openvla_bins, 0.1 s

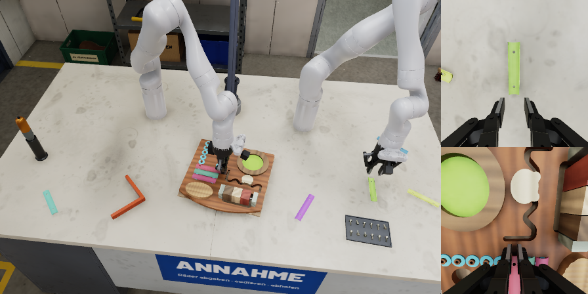R 12 79 1330, 2 67 74, -28 71 -64, 8. L 579 83 1309, 0 66 75, -98 -13 12, 33. Camera 1103, 0 -66 -75

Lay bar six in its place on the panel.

128 128 128 128 128 128 27 128 128 128 128 128 128 97
